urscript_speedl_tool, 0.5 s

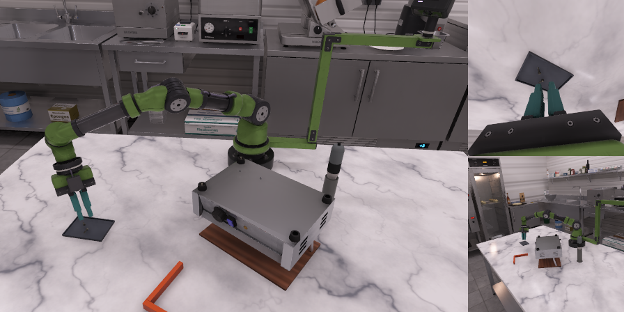R -395 612 670, 20 94 -27, 84 -2 54, 13. Camera 666, 1 53 85, 100 -2 0

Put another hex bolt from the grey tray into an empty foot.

speedl(in_tool([0.013, -0.013, 0.024, 0.02, 0.02, -0.01]), a=5)
rq_move(219)
